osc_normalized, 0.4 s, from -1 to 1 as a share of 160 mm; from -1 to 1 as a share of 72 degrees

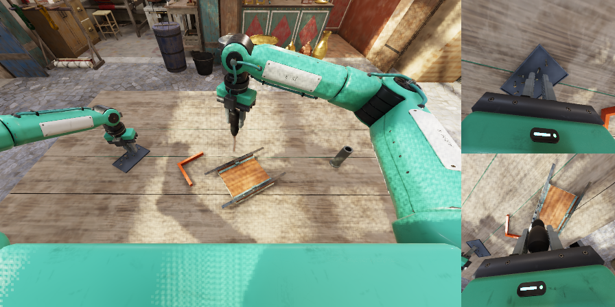R 554 -14 268, -2 1 -100, -50 -86 0, 37. L 619 477 33, 0 0 -100, 8 -100 0, 16. Base. Head 0 52. Camera 131 2 636, 61 0 -79, 0 -100 0

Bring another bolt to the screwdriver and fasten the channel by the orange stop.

[0.000, 0.000, 0.000, 0.000, 0.000, 0.000, 0.49, 0.025, 0.005, -0.091, 0.000, 0.000, 0.000, 0.78, 0.000, 0.000, 0.000, 0.000, 0.000]
